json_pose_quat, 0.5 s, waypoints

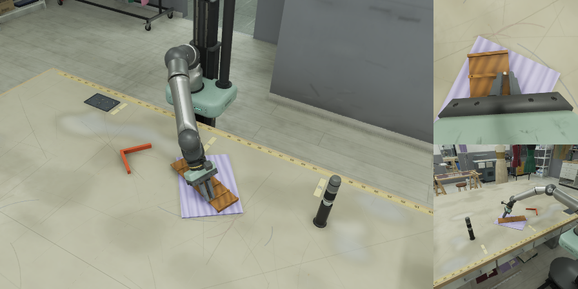R 652 458 31, 15 47 -87, 92 -38 -5, 13. Base. Camera 1449 851 1030, -69 -33 -65, -47 88 5
{"arm": {"position": [0.652, 0.458, 0.031], "rotation": [0.161, -0.807, -0.532, -0.200], "gripper": 0.013}, "base": [0.000, 0.000, 0.000]}

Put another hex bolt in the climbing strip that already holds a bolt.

{"arm": {"position": [0.647, 0.444, 0.056], "rotation": [0.156, -0.810, -0.529, -0.201], "gripper": 0.022}}
